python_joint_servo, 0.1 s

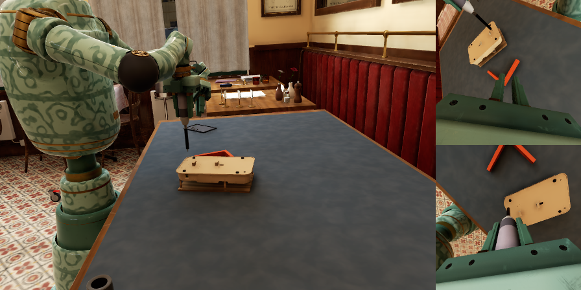R joints 73 30 -76 114 115 -121 56, 393 -90 224, 0 4 -100, 92 -40 -2, 33. L joints 40 51 -47 96 125 -79 74, 436 183 165, -4 -74 -67, -50 60 -63, 16. Torso joints 374. Base. Camera 474 -1170 465, 2 95 -31, 100 -4 -6
right.servo_j([1.267, 0.526, -1.324, 1.998, 2.006, -2.115, 0.970])
right.gripper.move(0.033)
left.servo_j([0.691, 0.893, -0.822, 1.682, 2.181, -1.386, 1.296])
left.gripper.move(0.016)
torso.move(0.374)
base.move(0.000, 0.000, 0.000)

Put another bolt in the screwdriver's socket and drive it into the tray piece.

right.servo_j([1.254, 0.522, -1.329, 2.008, 2.018, -2.158, 0.949])
right.gripper.move(0.023)
left.servo_j([0.680, 0.970, -0.769, 1.711, 2.195, -1.482, 1.038])
